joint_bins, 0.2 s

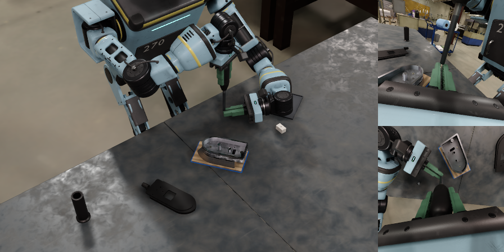R joints 117 8 -67 89 89 -112 62, 472 8 1050, 1 0 -100, 33 -94 0, 35. L joints 68 15 -36 69 118 -94 97, 476 16 891, -49 -87 -8, -87 50 0, 5. Torso joints 398. Base. Camera 1573 -868 2164, -61 40 -69, 58 81 -4

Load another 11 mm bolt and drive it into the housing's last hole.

128 128 128 128 128 128 128 0 128 128 128 128 128 128 128 27 128 128 128 128
